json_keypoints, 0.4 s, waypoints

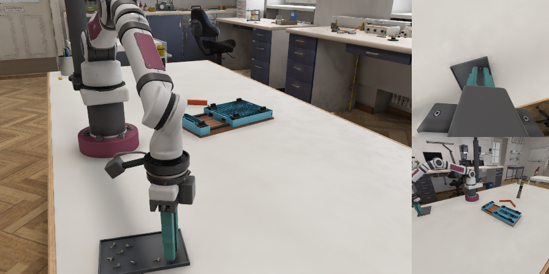R 25 -530 782, 0 0 -100, -50 -86 0, 13. Camera -107 -1009 1186, 35 86 -38, 93 -38 0
{"arm": {"points": [25.0, -530.0, 901.5, 33.5, -515.6, 781.6, 16.9, -544.2, 781.5]}}

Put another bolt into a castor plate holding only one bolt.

{"arm": {"points": [24.2, -529.5, 893.3, 32.7, -515.3, 773.3, 16.1, -543.9, 773.3]}}
